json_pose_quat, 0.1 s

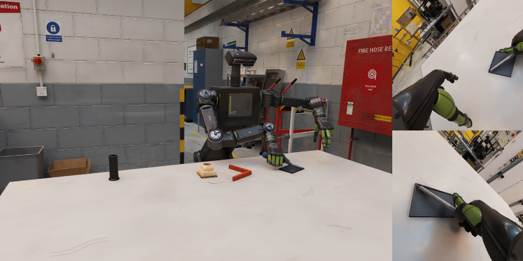R 488 6 -3, 10 -11 -99, 97 -22 12, 0, tips 65 96 79, 21 44 86, 5 38 81, -11 36 76, -29 43 74. L 500 268 122, 0 0 -100, -97 26 1, 96, tips 15 11 123, 23 -104 125, 6 -104 125, -10 -40 66, -21 -40 60. Base. Camera 1670 -855 468, -92 33 -19, 34 94 1
{"right": {"position": [0.488, 0.006, -0.003], "rotation": [0.074, 0.780, 0.622, 0.002], "gripper": 0.000, "thumb": [0.065, 0.096, 0.079], "index": [0.021, 0.044, 0.086], "middle": [0.005, 0.038, 0.081], "ring": [-0.011, 0.036, 0.076], "little": [-0.029, 0.043, 0.074]}, "left": {"position": [0.500, 0.268, 0.122], "rotation": [0.001, 0.609, -0.794, -0.003], "gripper": 0.096, "thumb": [0.015, 0.011, 0.123], "index": [0.023, -0.104, 0.125], "middle": [0.006, -0.104, 0.125], "ring": [-0.010, -0.040, 0.066], "little": [-0.021, -0.040, 0.060]}, "base": [0.000, 0.000, 0.000]}

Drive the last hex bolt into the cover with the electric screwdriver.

{"right": {"position": [0.488, 0.006, -0.004], "rotation": [0.078, 0.779, 0.622, -0.005], "thumb": [0.063, 0.096, 0.080], "index": [0.021, 0.042, 0.081], "middle": [0.005, 0.039, 0.075], "ring": [-0.012, 0.037, 0.071], "little": [-0.029, 0.044, 0.072]}, "left": {"index": [0.024, -0.104, 0.125], "middle": [0.006, -0.105, 0.125]}}
